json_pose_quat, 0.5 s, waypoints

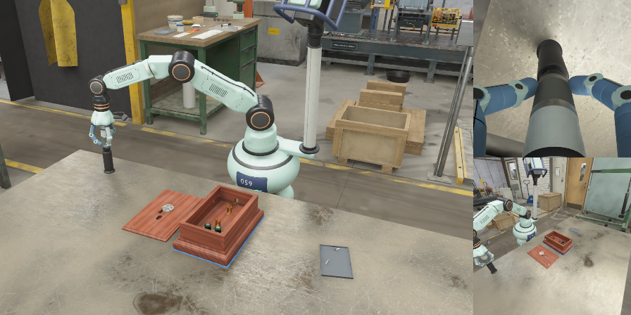R 265 -585 134, 7 1 -100, 100 0 7, 30, tips 0 -23 144, 22 13 145, -16 9 143. Base. Camera 1558 566 907, -82 -34 -45, -39 92 2
{"arm": {"position": [0.265, -0.585, 0.134], "rotation": [0.022, 0.706, 0.707, 0.026], "gripper": 0.030, "thumb": [0.000, -0.023, 0.144], "index": [0.022, 0.013, 0.145], "middle": [-0.016, 0.009, 0.143]}, "base": [0.000, 0.000, 0.000]}

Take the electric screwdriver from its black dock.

{"arm": {"position": [0.265, -0.585, 0.199], "rotation": [0.022, 0.706, 0.707, 0.025], "gripper": 0.015, "thumb": [0.000, -0.009, 0.137], "index": [-0.001, -0.003, 0.131], "middle": [0.001, 0.000, 0.134]}}
